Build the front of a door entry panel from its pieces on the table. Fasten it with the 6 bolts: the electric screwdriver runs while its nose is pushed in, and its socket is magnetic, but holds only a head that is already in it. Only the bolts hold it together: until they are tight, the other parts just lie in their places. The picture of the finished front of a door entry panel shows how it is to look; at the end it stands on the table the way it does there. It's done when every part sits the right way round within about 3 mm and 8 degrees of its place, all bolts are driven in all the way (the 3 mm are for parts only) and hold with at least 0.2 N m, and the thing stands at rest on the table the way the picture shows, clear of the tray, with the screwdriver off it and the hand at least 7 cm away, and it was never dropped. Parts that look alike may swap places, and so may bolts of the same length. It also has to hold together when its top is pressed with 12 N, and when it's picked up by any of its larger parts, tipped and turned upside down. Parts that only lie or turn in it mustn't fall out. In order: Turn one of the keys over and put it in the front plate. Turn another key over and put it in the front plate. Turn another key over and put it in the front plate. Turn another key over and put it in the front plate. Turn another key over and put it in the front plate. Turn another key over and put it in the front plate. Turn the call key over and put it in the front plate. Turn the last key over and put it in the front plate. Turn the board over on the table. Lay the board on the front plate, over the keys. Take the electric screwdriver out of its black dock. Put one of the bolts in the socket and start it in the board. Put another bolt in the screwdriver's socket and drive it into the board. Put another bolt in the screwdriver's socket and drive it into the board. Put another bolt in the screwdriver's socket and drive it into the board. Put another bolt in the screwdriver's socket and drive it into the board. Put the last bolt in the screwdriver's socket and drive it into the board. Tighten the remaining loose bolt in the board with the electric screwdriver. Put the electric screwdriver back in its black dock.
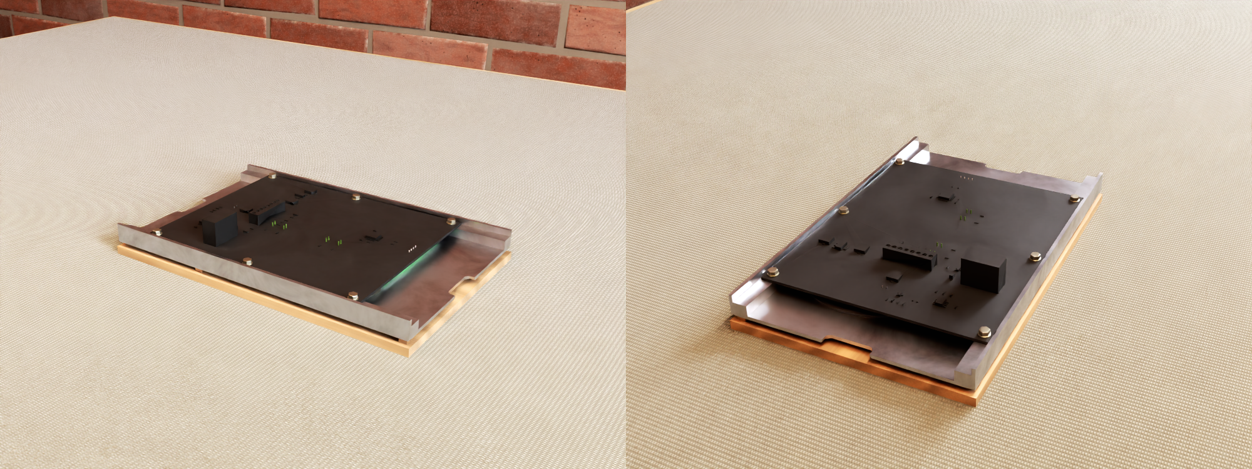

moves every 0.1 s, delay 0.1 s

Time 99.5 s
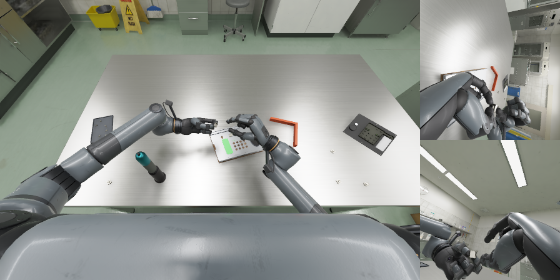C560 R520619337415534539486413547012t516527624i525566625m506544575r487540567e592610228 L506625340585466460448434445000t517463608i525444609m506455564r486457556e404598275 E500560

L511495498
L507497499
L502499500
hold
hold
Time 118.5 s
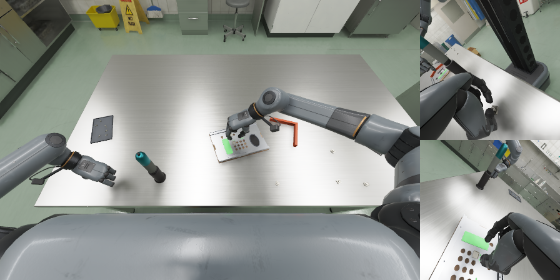C560 R527644341500600499400500496013t517526623i525567625m506544575r487540567e609571287 L397658295501600500403501522001t517467607i525441609m506457575r487460566e376568227 E500560

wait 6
L500501500
L500502500
L500504501
L500505501
L499504501
L499503500
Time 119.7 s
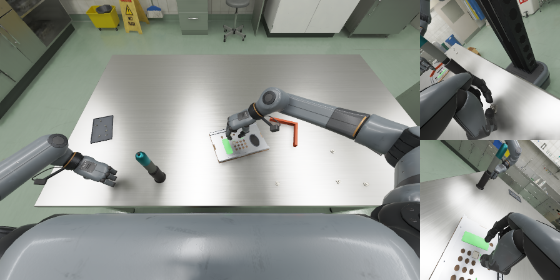C560 R527644341500600499400500496013t517526623i525567625m506544575r487540567e609571287 L397660296501600500403501522001t517467607i525441609m506457575r487460566e376569228 E500560

L500503500
hold
L501502500
L501503500
L500500500
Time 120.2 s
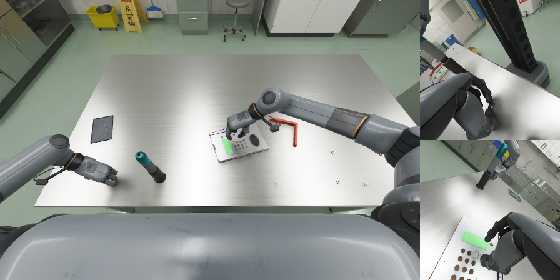C560 R527644341500600499400500496013t517526623i525567625m506544575r487540567e609571287 L397661296501600500403501523001t517466607i525441609m506457575r487460566e377570228 E500560

Lt500500501
hold
hold
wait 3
Lt500495500i499505500
hold
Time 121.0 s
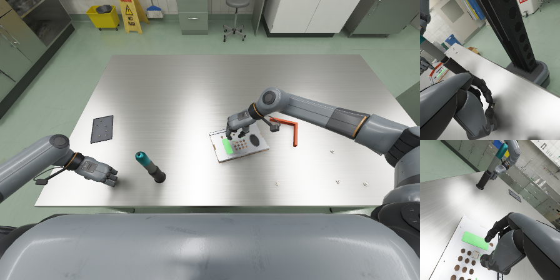C560 R527644341500600499400500496013t517526623i525567625m506544575r487540567e609571287 L397661296501600500403501522000t517465607i525442609m506457575r487460566e377570228 E500560

Li499505500
Lt500501500i500501499
Lt501498498i500503497m500500499r500500499
Lt501495497i499505496m500500497r500500497
Lt501496498i500504498
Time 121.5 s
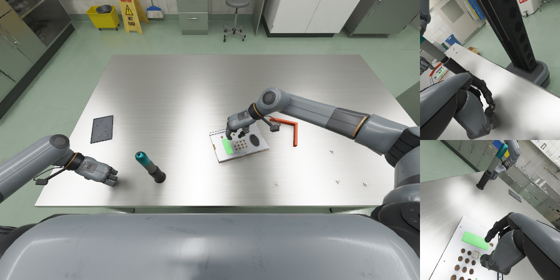C560 R527644341500600499400500496013t517526623i525567625m506544575r487540567e609571287 L397661296501600500403501522000t517464607i525444609m506456573r487460565e377570228 E500560

Lt501495498i500505498m500500497r500500497
Lm500500497r500500497
Lm500500497r500500497
Lm500500497r500500497
Lm500500497r500500497
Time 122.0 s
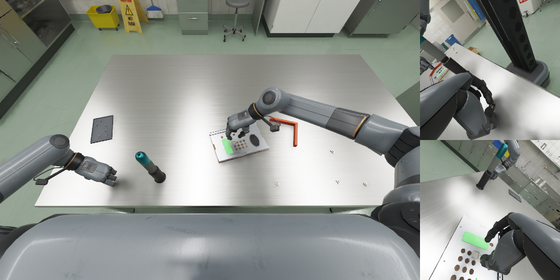C560 R527644341500600499400500496013t517526623i525567625m506544575r487540567e609571287 L397661296501600500403501522000t517464607i525444609m506456568r487460560e377570228 E500560

Lm500500497
Lm500500497r500499498
hold
Lm500499498r500499499
Lr500499499
Lr500499499
Lr500499499
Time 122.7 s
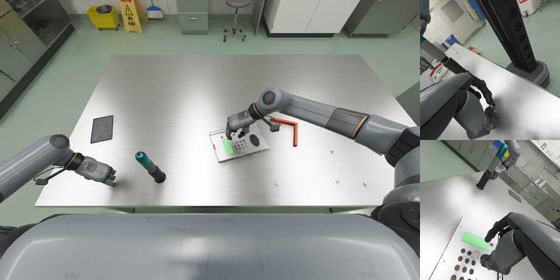C560 R527644341500600499400500496013t517526623i525567625m506544575r487540567e609571287 L397661296501600500403501522000t517464607i525444609m506455564r486458556e377570228 E500560

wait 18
Rt500501500i500498500 L500500500
R500498500500501501500t501504499i500497499m500500499r500500499 L500497500
R500496500500502502500t501505499i500495499m500500497r500500497 L500493500
R500496500499503504500 L503488501
R500497500499504505500m500500497r500500497 L507484502
R500499500499505506500t499497501i500503501m500500503r500500503 L512483504498499501500
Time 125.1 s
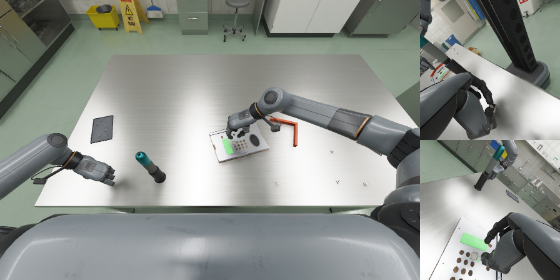C560 R527642341495600499400495500006t518531622i525562624m506544572r487540563e611572285 L398656296501600500403501523000t517464607i525444609m506455564r486458556e376567227 E500560

R499499500499506507500 L517484508496497502500
R499498500499506508500r500500503 L520487510493494503500
R499498500498506508500 L521489511490492504500
R500497500498507508500 L521491512488491505500
R500497500498507508500 L522492512488490505500i500505497
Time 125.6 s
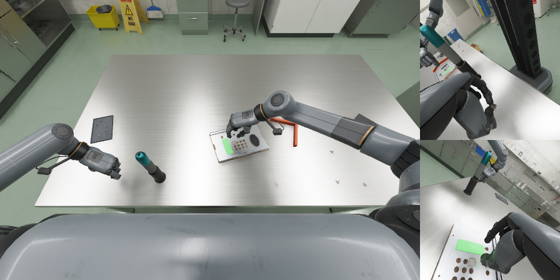C560 R526641341482598497402482511010t517528623i525565625m506544575r487540567e613575279 L407649300496599487401497513000t517464607i525444609m506455564r486458556e375567234 E500560

R500497500498507509500 L523493511488490504500
R499497499498507509500 L523493512488490504500
R499497499498508508500 L523493512488489504500
R500497499498508508500 L523493511487489504500
R501498499498507509500 L523494511487489504500
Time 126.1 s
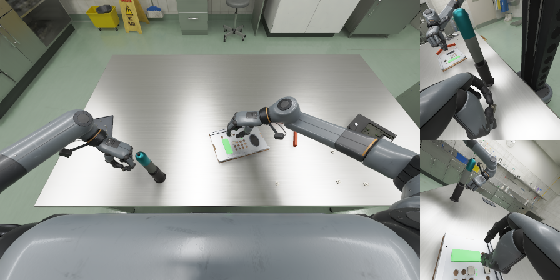C560 R525639341467594497409468525010t517528623i525565625m506544575r487540567e615579272 L419645306492593463401490495000t517464607i525444609m506455564r486458556e377574246 E500560

R500497499498507509500 L523494511488489504500
R500496499498507508500 L523495512488489504500
R500496498498507508500 L523496512488489504500
R500497498498508509500 L522496512488489504500
R500497498498508509500 L521496512488489503500
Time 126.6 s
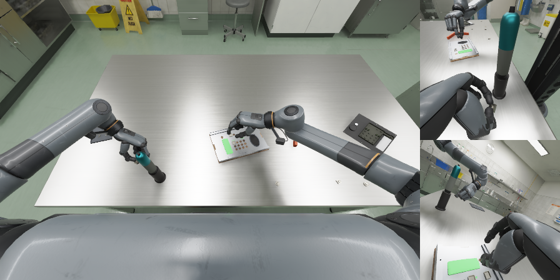C560 R525637340452588499419456538011t517528623i525565625m506544575r487540567e615585264 L432642311496580441405479479000t517464607i525444609m506455564r486458556e382580257 E500560

R500496498498507508500 L521496511488489503500
R500496499498507508500 L521496510488489503500
R500496498498508508500 L521496510488489503500
R500496497498508508500 L521496510488489503500
R500496497498507508500 L520496510488489503500
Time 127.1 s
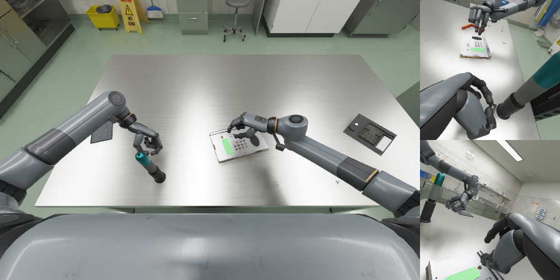C560 R525635340439579503433446551011t517528623i525565625m506544575r487540567e614590255 L444639317505564423412467466000t517464607i525444609m506455564r486458556e388585267 E500560

R500495497498507509500 L520495510488489502500
R500495498498508509500 L521495509488489502500
R501495498497508508500 L520496508488489502500
R500495497497507508500 L520496509488489502500t502495498
R500495497498507508500 L520497509488489502500
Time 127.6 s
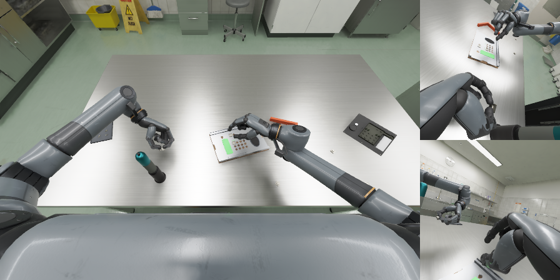C560 R525631338427568510452439563011t517528623i525565625m506544575r487540567e612595246 L456636322521543412422453458000t517464607i525444609m506455564r486458556e394588274 E500560

R500495498498508508500 L520497508488489502500
R500495498498508508500 L520497507488490502500
R500495497498508508500 L519497508489490502500
R500495497497507508500 L518497509489489502500t501495498
R500493498497507508500 L518497508488489501500
